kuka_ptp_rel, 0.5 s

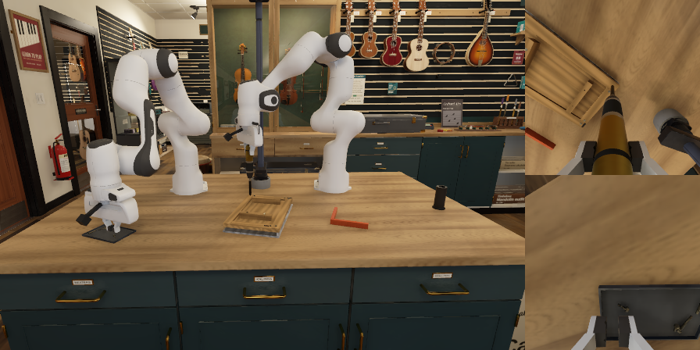R joints -18 28 3 130 -3 23 12, 573 -492 45, 0 0 -100, -41 -91 0, 11. L joints 32 -10 34 144 8 44 -6, 244 -50 233, 0 0 -100, -92 -40 0, 31. Camera 1476 -18 463, -97 2 -26, 2 100 -1

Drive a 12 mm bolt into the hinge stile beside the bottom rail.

L: PTP_REL {A1 -0.05, A2 0.44, A3 0.10, A4 0.34, A5 -0.22, A6 -0.73, A7 0.17}
L: GRIP(0.0)
